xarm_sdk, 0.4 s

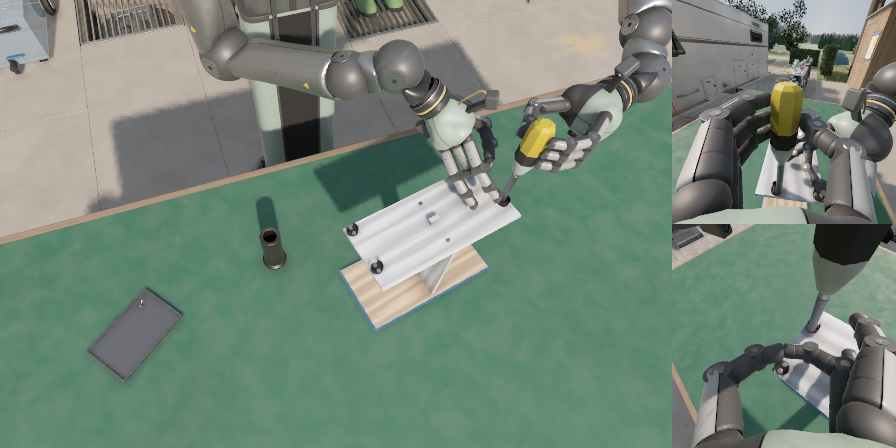R 500 185 996, 50 61 -61, 77 -64 0, 0, tips 0 -8 128, 23 77 145, 0 5 130, -23 78 145. L 553 193 1108, 26 -96 1, -96 -26 -1, 26, tips 0 24 145, 23 -21 146, 0 -20 146, -23 -20 147. Base. Camera 863 -233 1634, -46 18 -87, 33 94 2
right.set_servo_cartesian([499.5, 184.6, 995.5, -179.9, -52.2, 50.3])
right.set_gripper_position(0)
right.move_thumb(0.0, -8.2, 128.3)
right.move_index(23.0, 77.4, 144.8)
right.move_middle(0.0, 4.6, 130.2)
right.move_ring(-23.0, 77.7, 145.3)
left.set_servo_cartesian([552.9, 193.4, 1108.3, -41.0, -89.1, 146.2])
left.set_gripper_position(178)
left.move_thumb(0.0, 23.9, 144.6)
left.move_index(23.0, -20.5, 146.4)
left.move_middle(0.0, -20.2, 146.4)
left.move_ring(-23.0, -20.0, 146.8)
base.move(0.0, 0.0, 0.0)

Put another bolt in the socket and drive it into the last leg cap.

right.set_servo_cartesian([499.8, 184.6, 995.4, -179.9, -52.2, 50.2])
right.move_thumb(0.0, -4.4, 126.1)
right.move_index(23.0, 78.0, 144.7)
right.move_middle(0.0, -2.2, 126.2)
right.move_ring(-23.0, 78.1, 144.8)
left.set_servo_cartesian([552.6, 193.7, 1105.5, -37.2, -89.4, 142.4])
left.set_gripper_position(77)
left.move_thumb(0.0, -0.3, 134.8)
left.move_index(23.0, -7.4, 142.0)
left.move_middle(0.0, -7.2, 141.7)
left.move_ring(-23.0, -6.3, 141.8)
